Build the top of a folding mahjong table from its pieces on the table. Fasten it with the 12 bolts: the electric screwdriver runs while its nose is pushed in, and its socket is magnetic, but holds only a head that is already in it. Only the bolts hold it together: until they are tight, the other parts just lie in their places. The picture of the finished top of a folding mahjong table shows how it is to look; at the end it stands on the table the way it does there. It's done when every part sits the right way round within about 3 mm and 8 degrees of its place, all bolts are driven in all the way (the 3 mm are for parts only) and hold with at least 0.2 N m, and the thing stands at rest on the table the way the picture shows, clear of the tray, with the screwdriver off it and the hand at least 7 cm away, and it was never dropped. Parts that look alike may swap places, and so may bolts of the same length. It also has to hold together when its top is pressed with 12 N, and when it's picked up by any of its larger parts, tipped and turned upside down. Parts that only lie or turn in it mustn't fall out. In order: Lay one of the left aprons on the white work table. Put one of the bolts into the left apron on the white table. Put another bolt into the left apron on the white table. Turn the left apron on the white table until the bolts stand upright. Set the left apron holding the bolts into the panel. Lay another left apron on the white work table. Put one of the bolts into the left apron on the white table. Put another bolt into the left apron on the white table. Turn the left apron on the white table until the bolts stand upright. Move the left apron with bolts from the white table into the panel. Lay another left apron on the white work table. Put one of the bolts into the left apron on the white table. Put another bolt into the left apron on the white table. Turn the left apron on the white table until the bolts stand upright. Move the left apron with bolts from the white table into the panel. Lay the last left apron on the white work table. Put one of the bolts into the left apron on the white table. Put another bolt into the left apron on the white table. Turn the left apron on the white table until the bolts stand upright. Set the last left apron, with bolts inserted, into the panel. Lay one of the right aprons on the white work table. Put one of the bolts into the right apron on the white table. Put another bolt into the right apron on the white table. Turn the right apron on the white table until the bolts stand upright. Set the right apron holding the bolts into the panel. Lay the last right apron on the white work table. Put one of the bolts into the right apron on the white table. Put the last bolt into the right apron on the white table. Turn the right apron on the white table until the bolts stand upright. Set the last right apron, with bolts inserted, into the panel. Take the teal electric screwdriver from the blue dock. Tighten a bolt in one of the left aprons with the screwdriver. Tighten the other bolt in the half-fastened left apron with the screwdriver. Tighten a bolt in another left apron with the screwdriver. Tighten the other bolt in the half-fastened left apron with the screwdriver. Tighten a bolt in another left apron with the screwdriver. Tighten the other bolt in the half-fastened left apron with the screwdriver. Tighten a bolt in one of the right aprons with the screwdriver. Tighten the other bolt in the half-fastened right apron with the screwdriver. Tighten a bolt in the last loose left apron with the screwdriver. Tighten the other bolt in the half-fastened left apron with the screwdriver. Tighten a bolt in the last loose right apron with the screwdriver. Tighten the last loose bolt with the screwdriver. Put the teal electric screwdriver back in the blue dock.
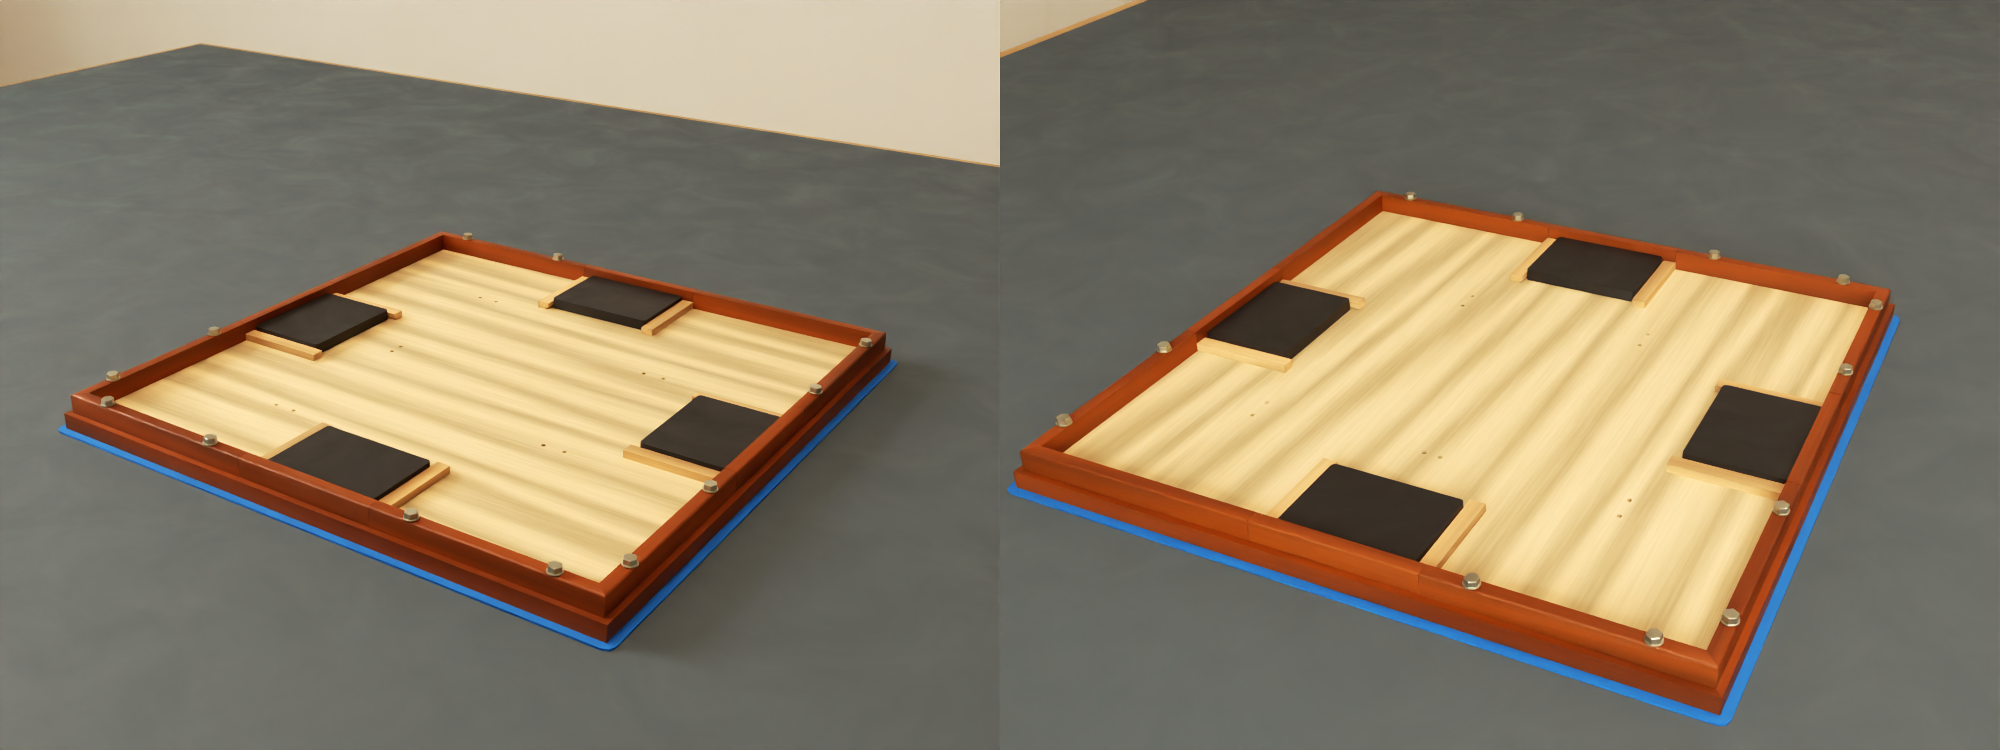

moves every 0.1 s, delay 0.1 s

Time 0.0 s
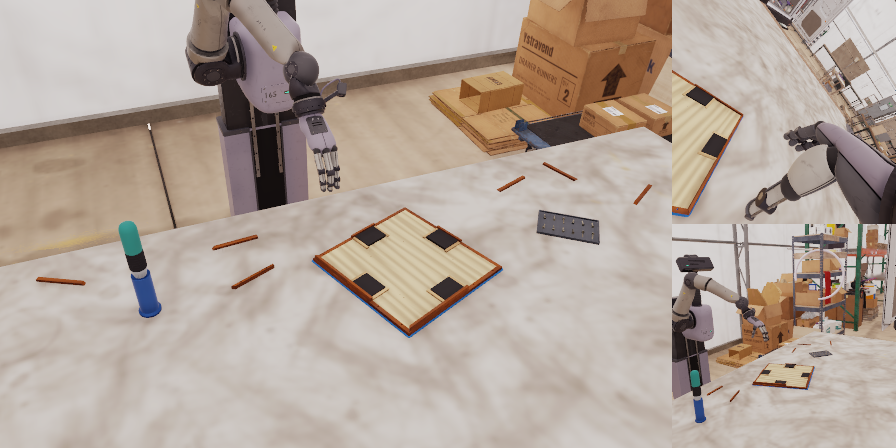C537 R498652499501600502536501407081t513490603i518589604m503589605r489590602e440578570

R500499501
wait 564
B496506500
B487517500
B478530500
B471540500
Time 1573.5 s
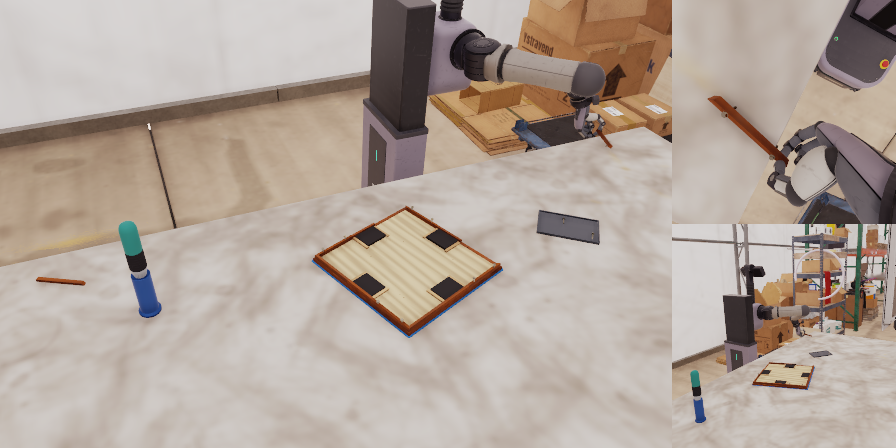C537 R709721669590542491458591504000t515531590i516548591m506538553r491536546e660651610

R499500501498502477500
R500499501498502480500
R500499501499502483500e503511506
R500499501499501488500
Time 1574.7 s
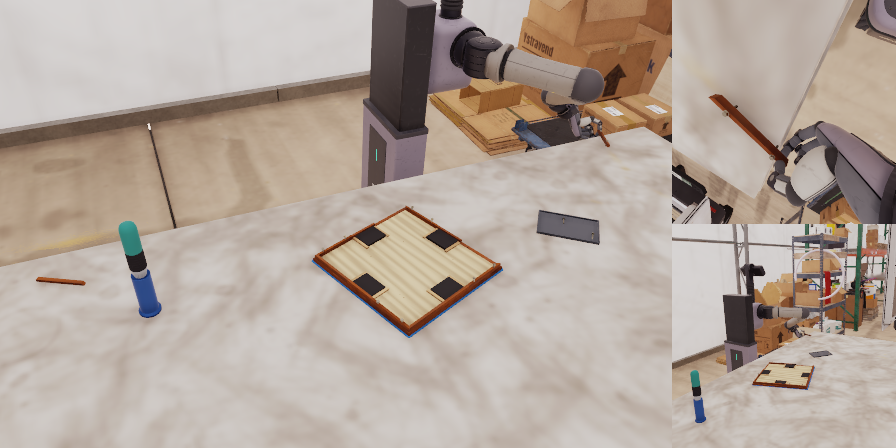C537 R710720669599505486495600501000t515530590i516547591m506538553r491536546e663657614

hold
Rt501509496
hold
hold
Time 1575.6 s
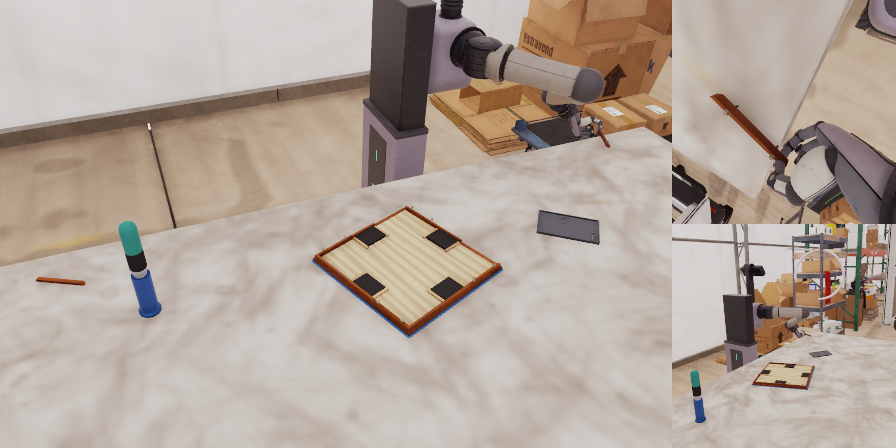C537 R710719669599505486495600501000t515530590i516547591m506538553r491536546e663657614

hold
R499499500501501499500t502509496
R500499500502502498500
R500499501504504497500
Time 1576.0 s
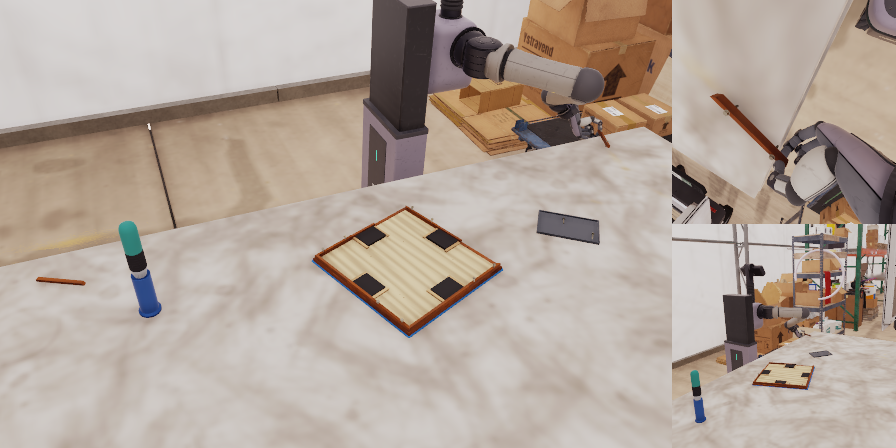C537 R710719669599505486496600502000t515531590i516547591m506538553r491536546e663657614

R501499502505505497500
R500500502505504497500
R499501501504503498500
R499502501
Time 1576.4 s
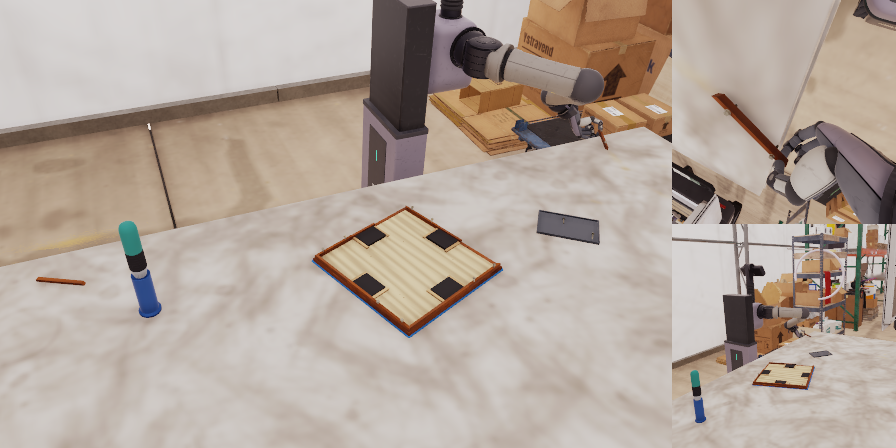C537 R710719669598502482499600507000t516531590i516547591m506538553r491536546e663658614

R499503501
R499503501
hold
R499501500
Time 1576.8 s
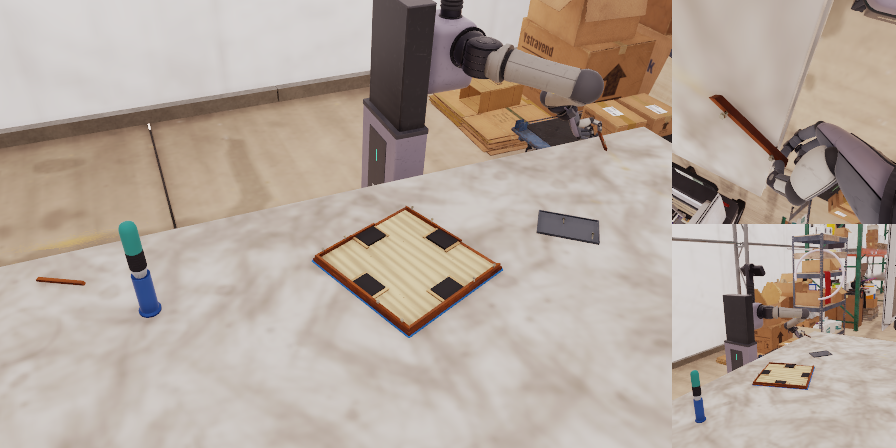C537 R710720669598502480500600509000t516531590i516547591m506538553r491536546e663658615

R499501500
hold
hold
hold
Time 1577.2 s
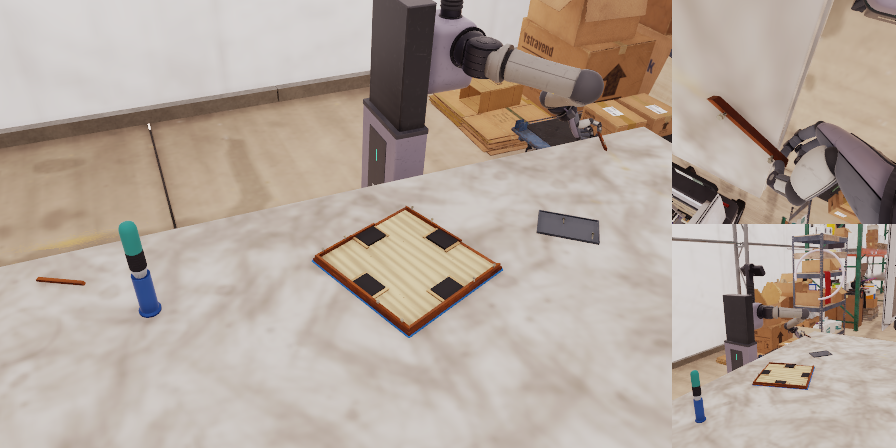C537 R710721669598502480500600509000t515531590i516547591m506538553r491536546e663658615

hold
hold
hold
Rt501506497i500494496
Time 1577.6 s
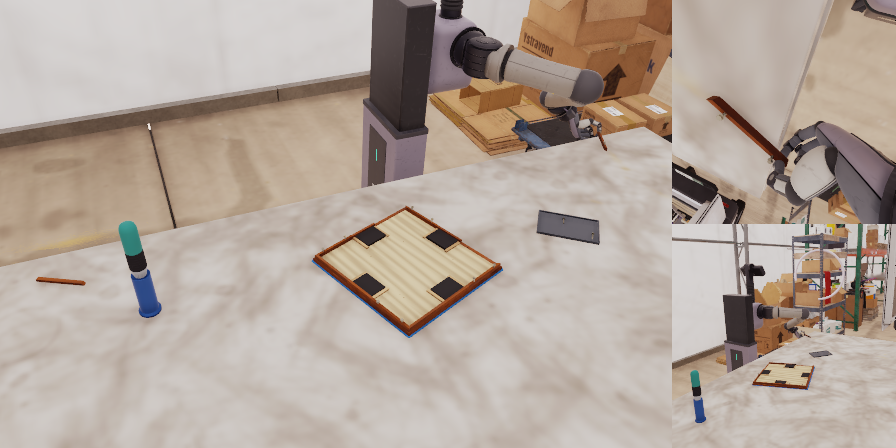C537 R710721669598502480500600509000t515531590i516547591m506538553r491536546e663658615

Rt501505498i500495497
Rt501504499i500496498
Rt501503499i500497499
Rt500502499i500498499
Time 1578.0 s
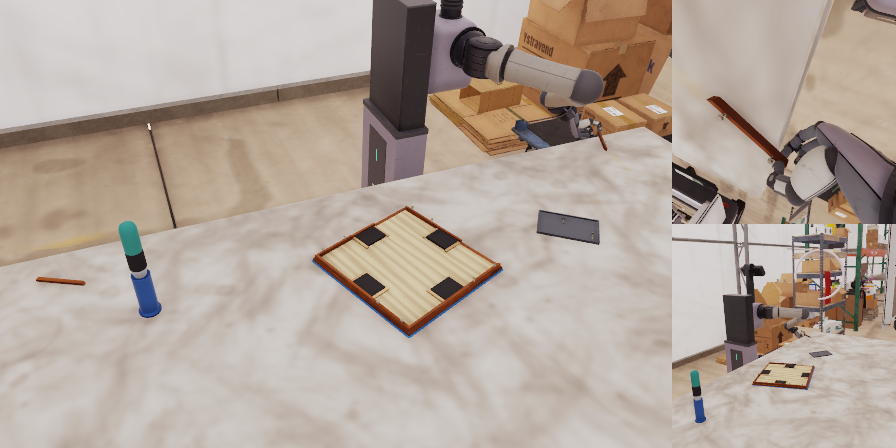C537 R710721669598502480500600509000t515530591i516548591m506538553r491536546e663658615

Rt500500499i500500499
Rt500499500i500501500
Rt500501500i500500499
Rt501499500i500501500
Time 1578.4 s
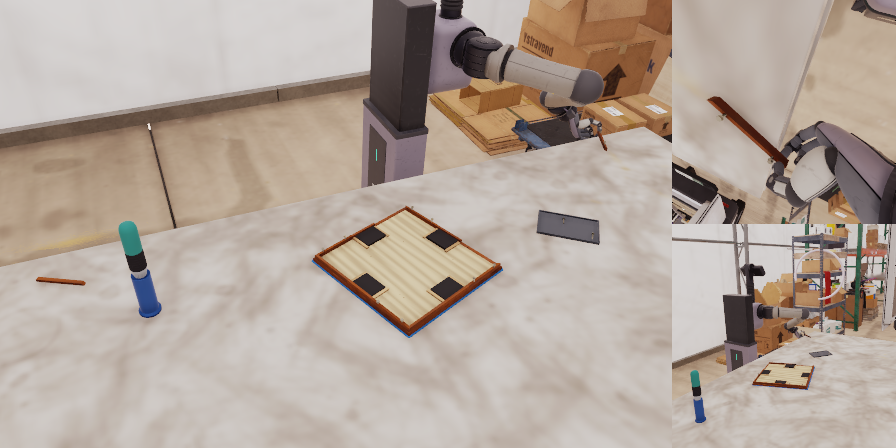C537 R710721669598502480500600509003t515528591i515549591m506538553r491536546e663658615

Rt501497500i500503500
Rt500494500i499507501m500499504r500499504
Rm500498506
Rt499497500m500499506r500499504
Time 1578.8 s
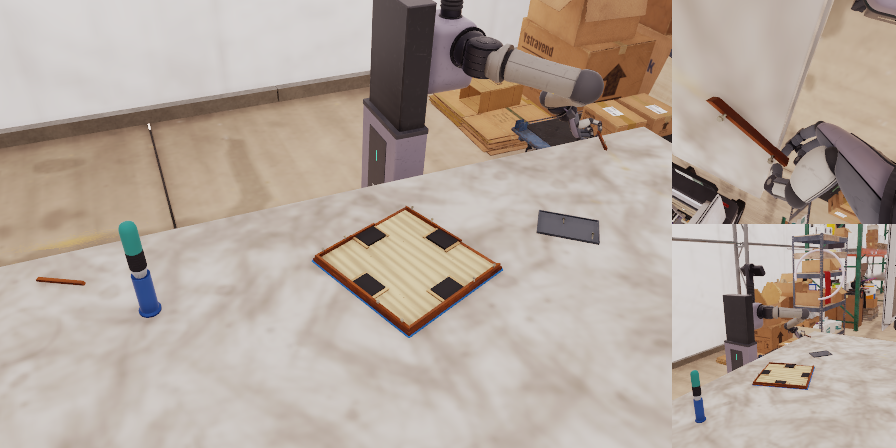C537 R710721669598502480500600509009t515524591i515555591m506536556r491535549e663658615

Ri500501500m500500505r501499504
Rm499501504r501499504
Rr500499504
hold
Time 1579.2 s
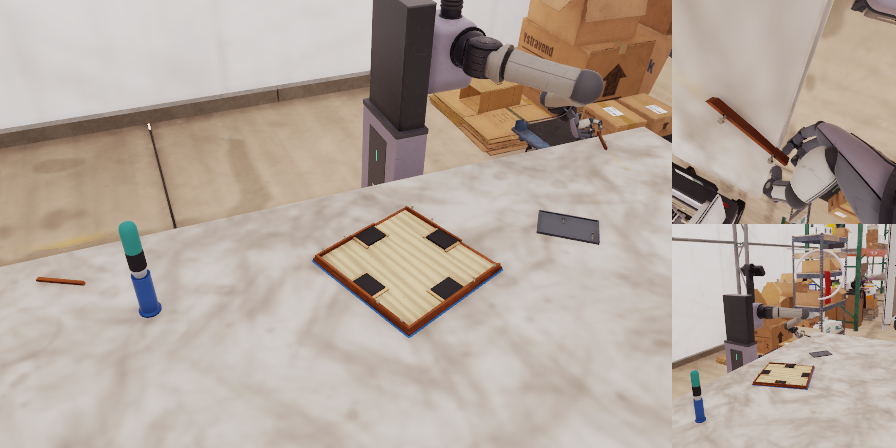C537 R710721669598502480500600509011t515523591i515556591m505537561r492534553e663658615

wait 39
R497499501
R494499502
R488500503
R484499504e503497505
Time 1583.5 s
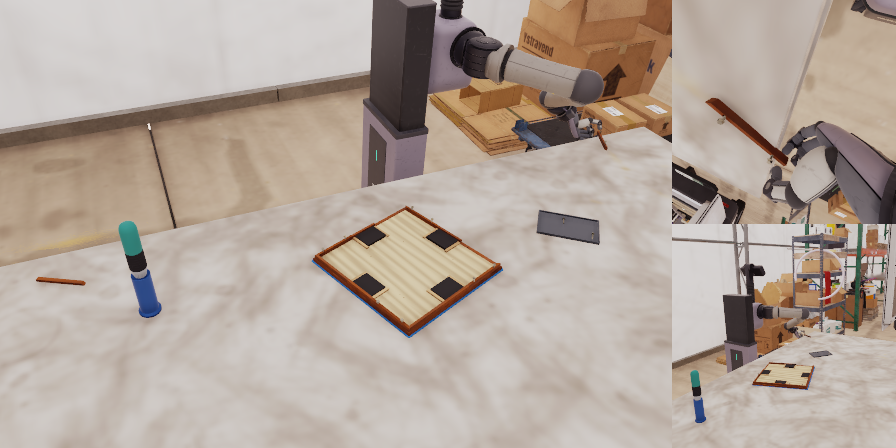C537 R709721669598502480500600509011t514523591i515556591m505537562r491534555e663659615

R483496504500501506500
R486490504500503512500
R491483503500504522500
R496478502501505530500
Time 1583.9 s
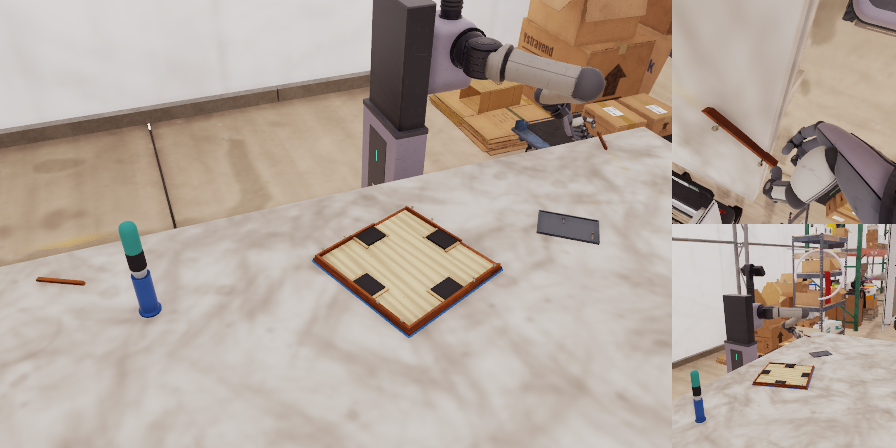C537 R704720670597510478492599509011t514523591i515556591m505537562r491534555e664655615

R502477501503504535500
R506480500506503536500e493484490
R509484499509502536500
R511487499511501536500
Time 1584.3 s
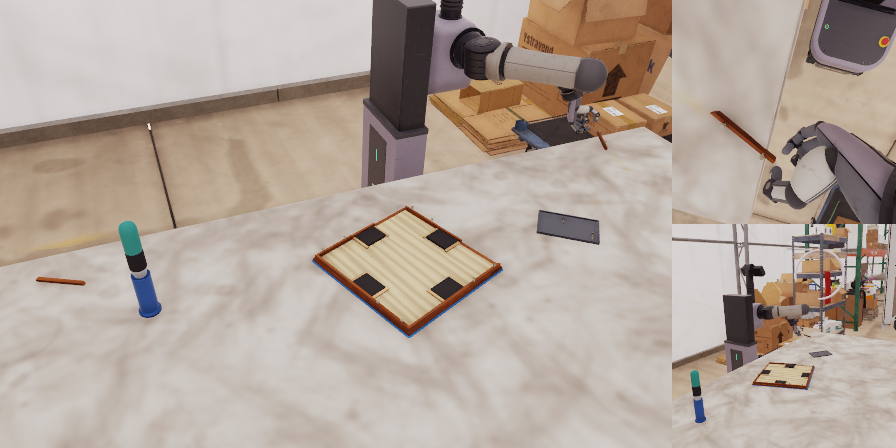C537 R704714670584548475454588513011t514523591i515556591m505537562r491534555e662648612

R512488499511501536500
R512489499511500535500
R510490498511498535500
R508490496510496535500
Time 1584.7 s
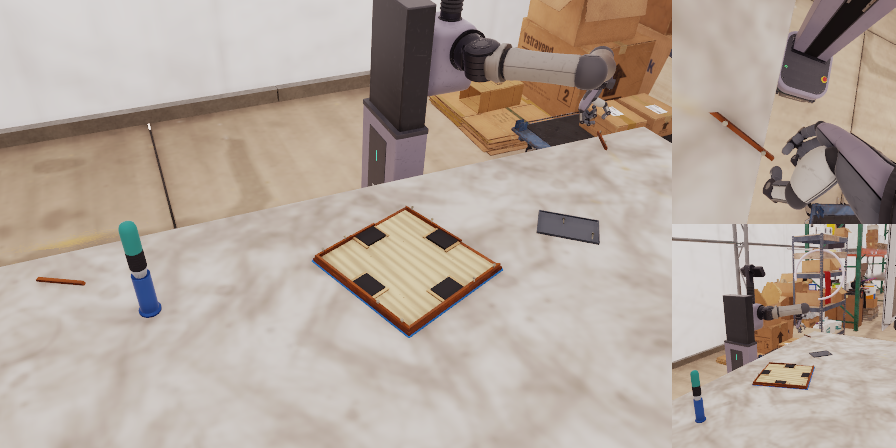C537 R707711670556581483422558522011t514523591i515556591m505537562r491534555e663647614

R505490494508492534500
R501491493507488532500
R499492493506487528500
R498494494505489523500
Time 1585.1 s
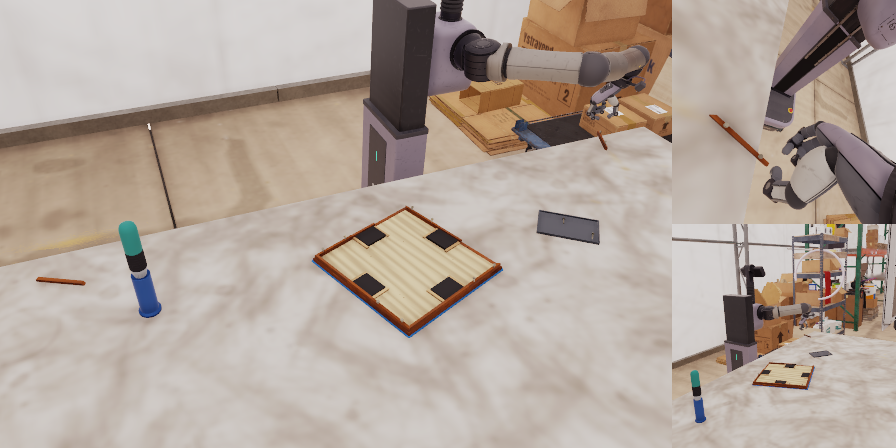C537 R708709668524597494405525519011t514523591i515556591m505537562r491534555e666648621

R499495496503492517500
R499497498502495511500
R499498499501497506500
hold
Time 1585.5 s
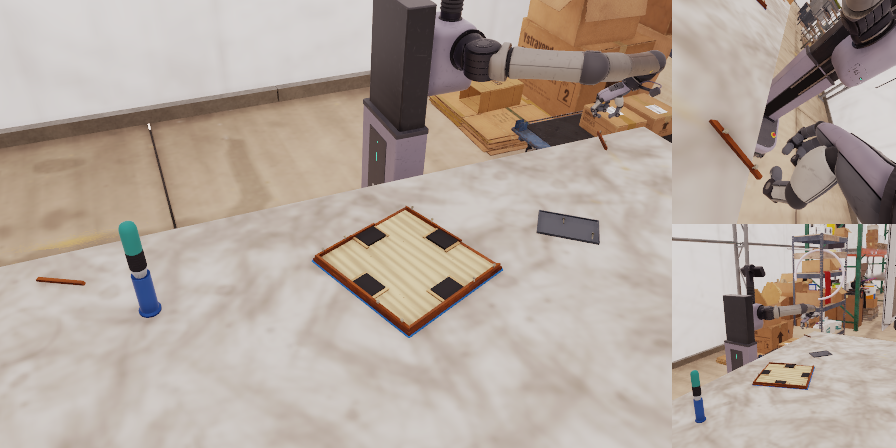C537 R707707667501600500400501508011t514523591i515556591m505537562r491534555e669651628

hold
hold
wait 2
Rt500499501i500501502m500500501
Rt500494507i499509509m500500511
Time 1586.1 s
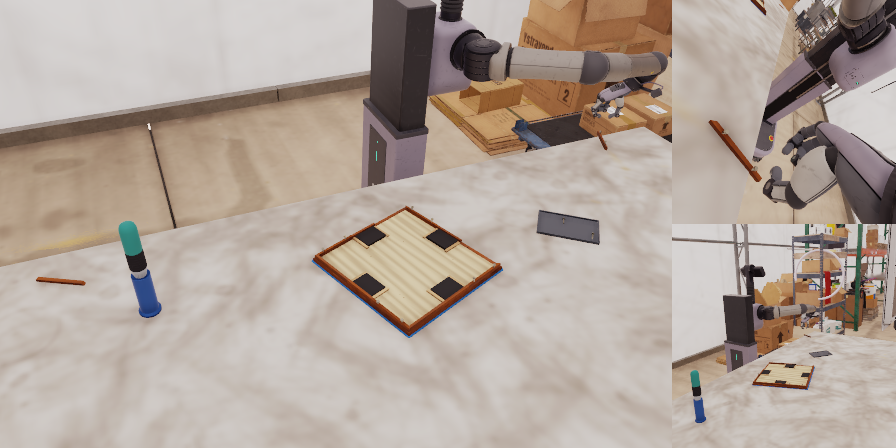C537 R707707666499600501400499507011t514523591i515556591m505537562r491534555e669651629

Rt500482513i500520513m499514531
Rt499473511i502526510m500534539
Rt500474505i505520504m501546529
Rt499484500i505510500m501540512
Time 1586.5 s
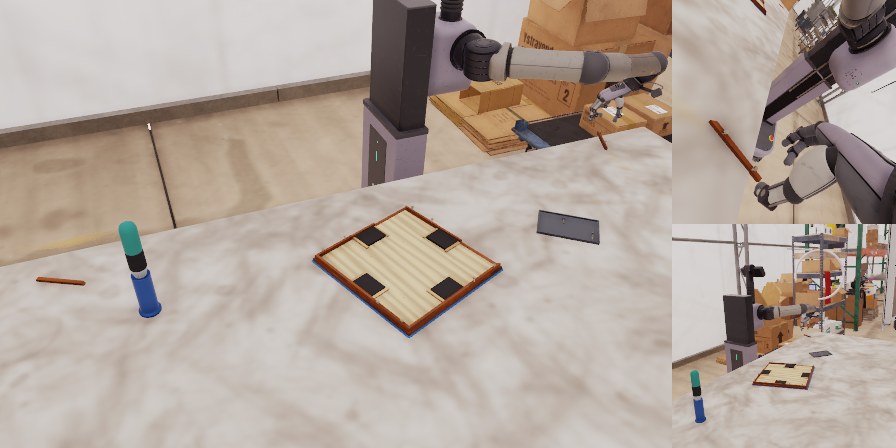C537 R707707666499600501400499507066t514497604i516584605m504566603r491534555e669651629

Rt499493499i504505499m501523502
hold
hold
Rt500512501i500490501m500491500
R499501500t500516501i500485501m500488500
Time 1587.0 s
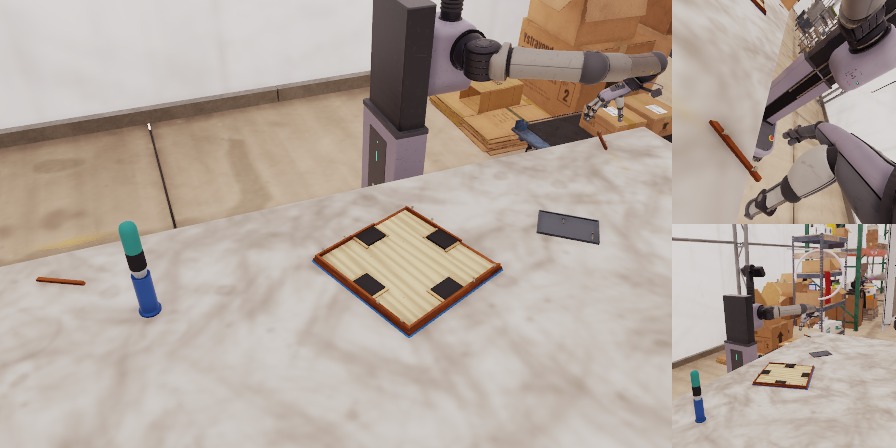C537 R707707666499600501400499507081t513490603i520588604m505589605r491534555e669651629

R500504500t500514501i500487501m500488500
R500506500t499512500i500489500m500488500
R500506501t499513500i500489500m500488500
R499506501t500512500i500490500m500488500
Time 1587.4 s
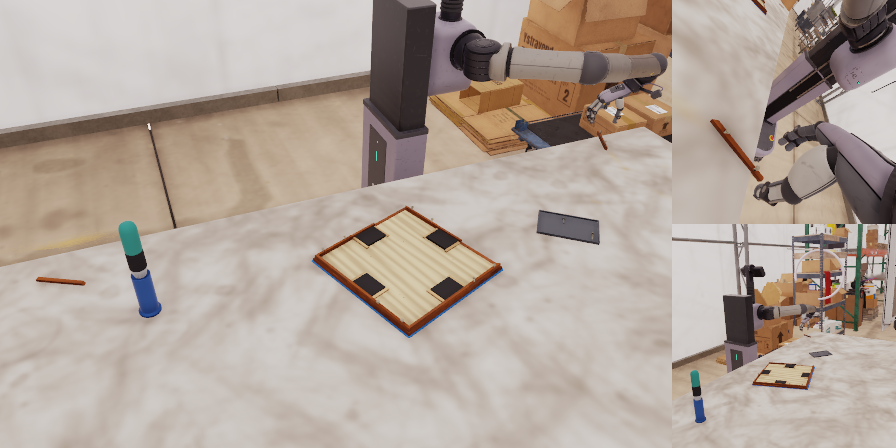C537 R707709666499600501400499507054t513507605i520572606m505574605r491534555e669652630

R499506501t500511500i500488500m500488500
R499506500t500510500i500487500m500488500
R499504500t500509500i500493500m500489500
R499502500t500504500i500494500m500494500
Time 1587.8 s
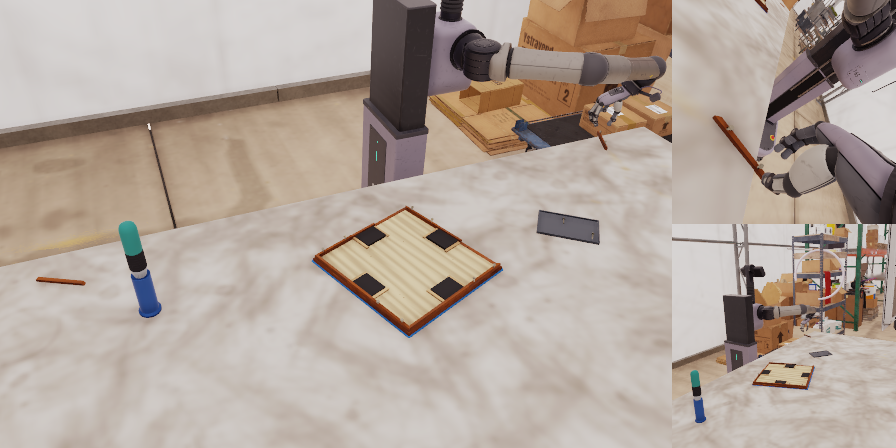C537 R707711666499600501400499507022t512522605i520556606m505557606r491534555e669653630

Rt500502500i500498500m500498500
Rt501504499i500495499m500497499
Rt500502500i500499500m500498500
Rm500499500
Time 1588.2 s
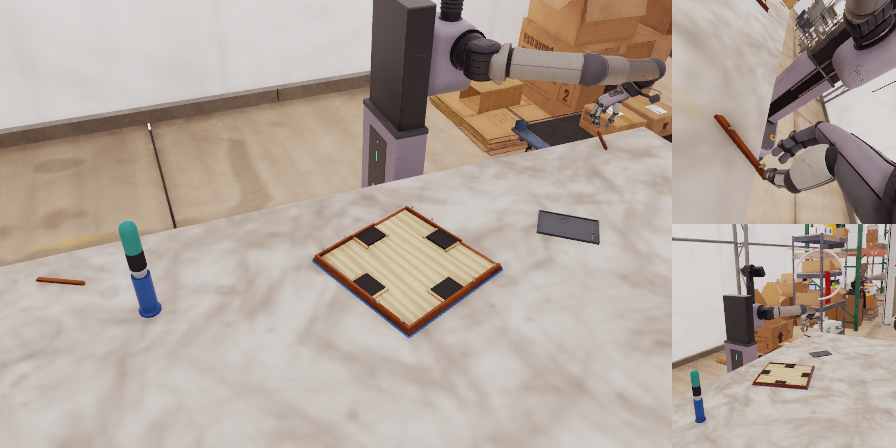C537 R707712666499600501400499507014t513526605i520552606m505553605r491534555e669653630

Ri500501500
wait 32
R499500498
R498501495499502500500
R497503489499504500500
